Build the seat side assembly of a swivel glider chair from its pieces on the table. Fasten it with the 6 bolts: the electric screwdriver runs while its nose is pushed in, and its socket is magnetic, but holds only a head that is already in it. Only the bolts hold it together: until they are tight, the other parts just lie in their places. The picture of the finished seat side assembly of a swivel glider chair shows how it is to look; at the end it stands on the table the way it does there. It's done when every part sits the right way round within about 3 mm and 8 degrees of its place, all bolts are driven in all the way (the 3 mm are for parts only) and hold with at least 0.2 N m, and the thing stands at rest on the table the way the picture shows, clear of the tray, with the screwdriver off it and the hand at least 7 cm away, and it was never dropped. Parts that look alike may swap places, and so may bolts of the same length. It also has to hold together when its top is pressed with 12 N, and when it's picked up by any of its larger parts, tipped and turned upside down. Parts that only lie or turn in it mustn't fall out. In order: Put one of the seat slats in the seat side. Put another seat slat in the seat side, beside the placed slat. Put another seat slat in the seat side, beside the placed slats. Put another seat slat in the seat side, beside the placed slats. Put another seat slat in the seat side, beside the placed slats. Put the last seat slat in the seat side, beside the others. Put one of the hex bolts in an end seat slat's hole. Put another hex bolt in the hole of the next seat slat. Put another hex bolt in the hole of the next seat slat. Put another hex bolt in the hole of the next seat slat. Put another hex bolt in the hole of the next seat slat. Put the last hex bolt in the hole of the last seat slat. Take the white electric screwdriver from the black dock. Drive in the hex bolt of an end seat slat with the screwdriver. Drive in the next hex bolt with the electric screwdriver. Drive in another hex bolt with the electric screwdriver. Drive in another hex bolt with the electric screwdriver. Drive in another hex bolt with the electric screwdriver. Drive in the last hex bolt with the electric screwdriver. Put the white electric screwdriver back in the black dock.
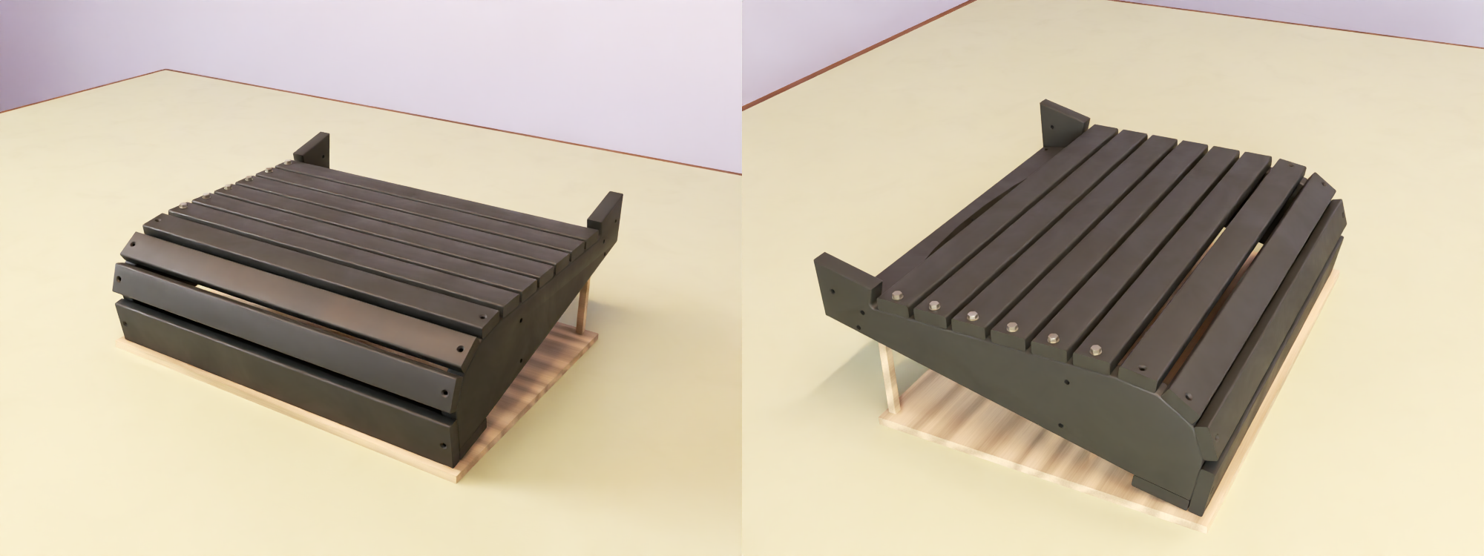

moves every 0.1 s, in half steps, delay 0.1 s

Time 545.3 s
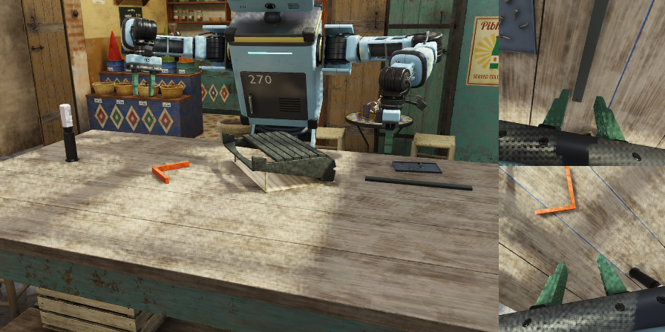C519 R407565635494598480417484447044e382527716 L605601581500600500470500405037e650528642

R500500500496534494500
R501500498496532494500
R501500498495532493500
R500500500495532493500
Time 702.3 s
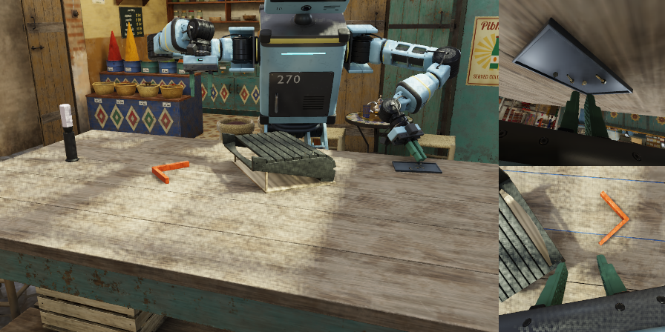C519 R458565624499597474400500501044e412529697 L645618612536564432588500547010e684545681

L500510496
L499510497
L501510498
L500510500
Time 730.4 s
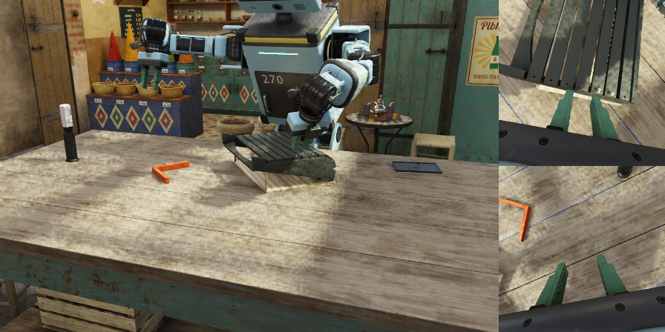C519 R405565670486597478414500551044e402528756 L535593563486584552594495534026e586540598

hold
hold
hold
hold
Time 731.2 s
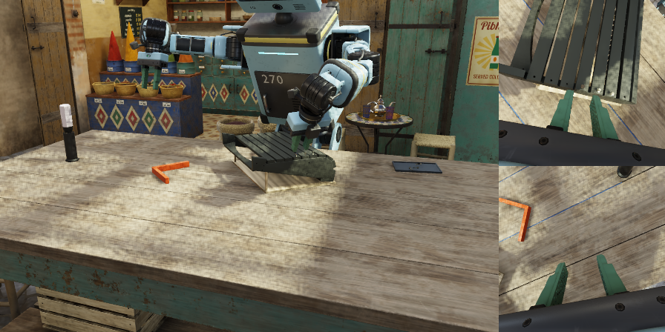C519 R405565670486597478414500551044e402528756 L535593563486584552594495534026e586540598

hold
hold
hold
hold
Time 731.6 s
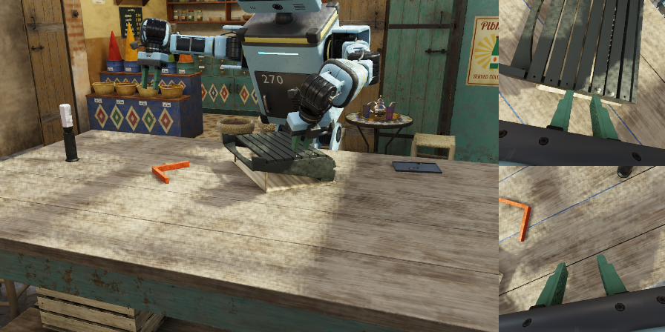C519 R405565670486597478414500551044e402528756 L535593563486584552594495534026e586540598

hold
hold
hold
hold
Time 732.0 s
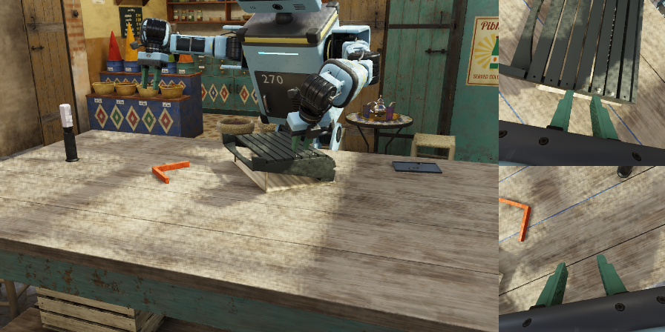C519 R405565670486597478414500551044e402528756 L535593563486584552594495534026e586540598

hold
hold
hold
hold
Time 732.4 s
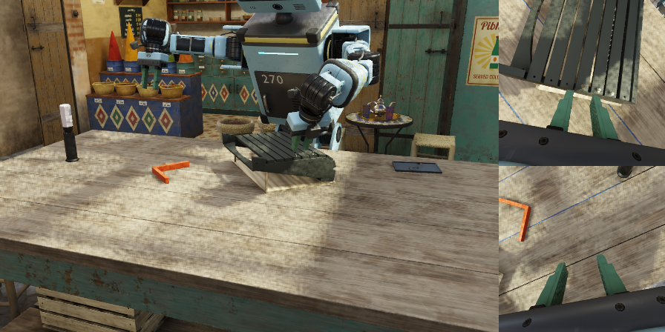C519 R405565670486597478414500551044e402528756 L535593563486584552594495534026e586540598

hold
hold
hold
L502500501
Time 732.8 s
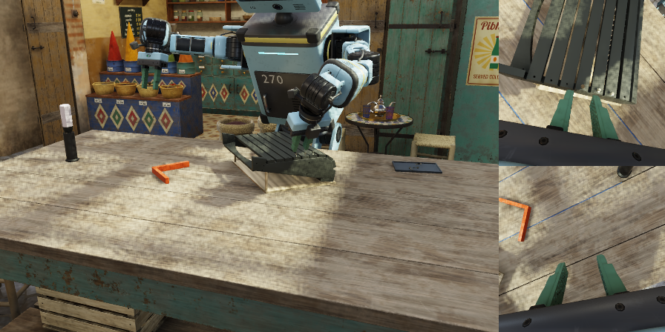C519 R405565670486597478414500551044e402528756 L535593563486584552594495534026e586540598

L502498501501498498500
L504498502501494498504
L505500503502490496500
L511500505504484493500
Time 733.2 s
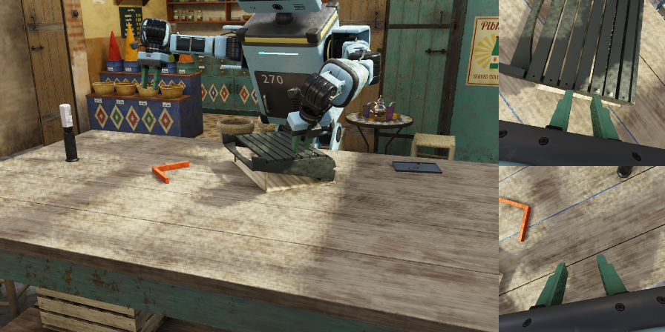C519 R405565670486597478414500551044e402528756 L535593563486584552594494535027e587540598

L512498506505478489500
L516496508505474487500e532490499
L518498509506472485500
L518498509507470486500
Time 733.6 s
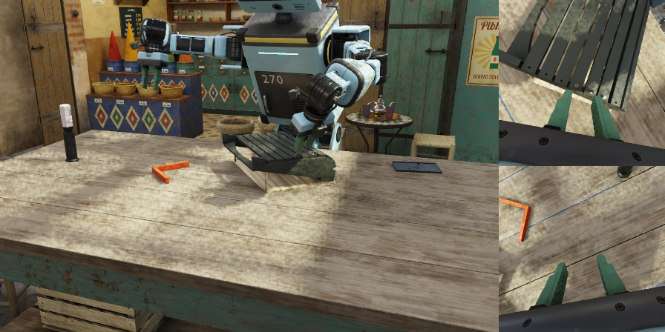C519 R405565670486597478414500551044e402528756 L538592565484584552586486549030e593539598

L520500510509468487500
L520498510507468486500
L517498511507470486500
L517498511509470487500
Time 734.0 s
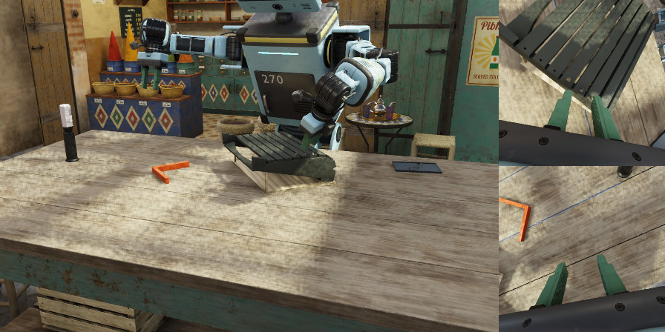C519 R406565670486597478414500551044e402528756 L542592567481583552569474567030e601538598

L520498510510468485500
L520496510510468485500e529490504
L520496510510470485500
L518496509510470485500
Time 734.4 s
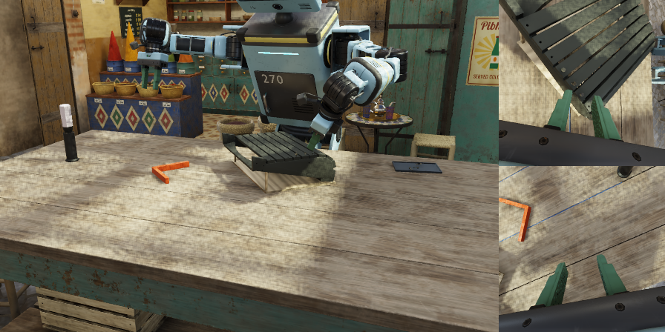C519 R406565670486597478414500551044e402528757 L546591570477582553548462579030e608537599

L518496509510470485500
L520496510510470485500
L520498508511470483500
L520498508513470484500
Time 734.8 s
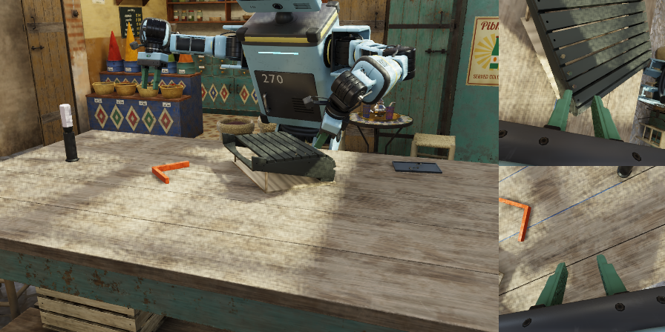C519 R405565670486597478414500551044e402528757 L550591572474581554523451584030e614537600

L520498510512468486500
L520498510510470485500
L520498510513470484500e523490507
L517498511513470484500
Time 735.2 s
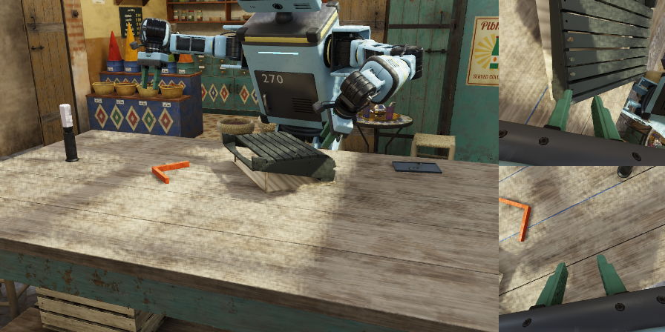C519 R406565670486597478414500551044e402528757 L555590574471579554497443582030e620536602

L517500511513470484500
L518500509513472484500
L520500510512472486500
L519500512514472487500
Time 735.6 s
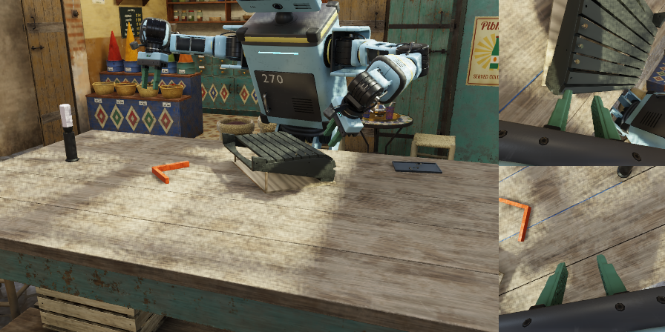C519 R405565670486597478414500551044e402528757 L559590576469578555471437572030e625535604

L519500512514472485500
L517500511514472485500
L517498511514472485500
L520500510515470483500
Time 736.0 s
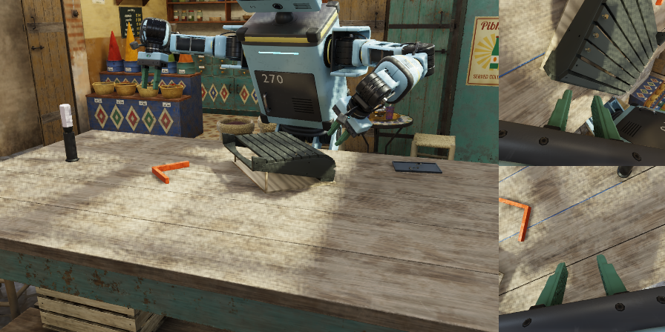C519 R405565670486597478414500551044e402528757 L563590579465576555450435557030e631535606

L520500510515472483500
L520502510515472483500
L520506510514472485500e520494510
L520510508514472485500
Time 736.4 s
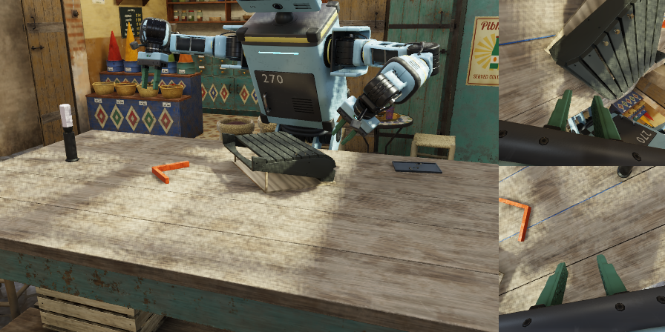C519 R406565670486597478414500551044e402528757 L566590581463574556433437539030e635535609

L519510507515472483500
L518510509517472484500
L520514510517472484500
L521516511517472484500
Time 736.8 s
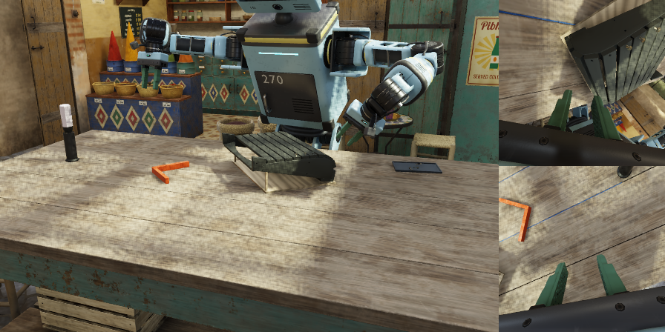C519 R405565670486596478414500551044e402528756 L571592583459572556418444513030e639535611

L521518511517474484500
L520520510517474484500
L518522509517474484500
L518524509517474484500
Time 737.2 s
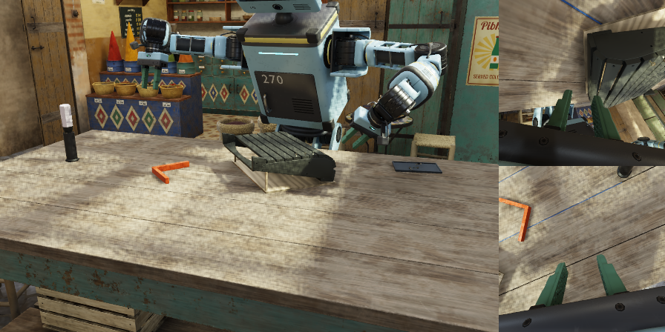C519 R405565670486597478414500551044e402528756 L576596585456570556412454488030e643536614

L520528510517472484500
L520532510517474484500
L518532509517476484500
L518530509519474485500
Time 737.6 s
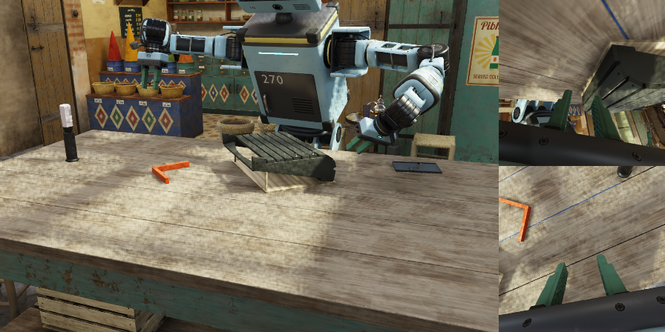C519 R406565670486597478414500551044e402528756 L580602587453568556412469465030e646537616

L518530509519474485500
L518530509520476483500e504500502
Re500500500 L516528508517478484500
L514524507514480487500
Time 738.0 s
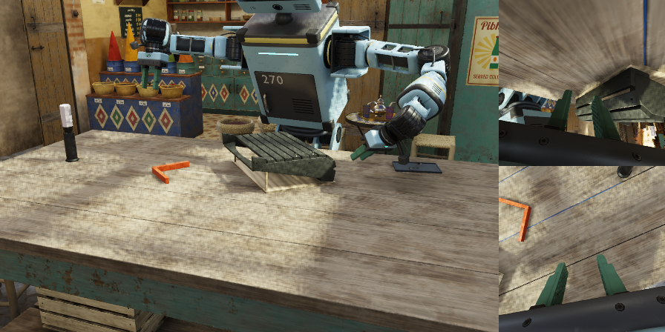C519 R406565670486596478414500551044e402529756 L584609589450565557418486445030e647539617

L512520506512484490500
L510520507511488492500
L505510503506492496500
L504504502504496497500
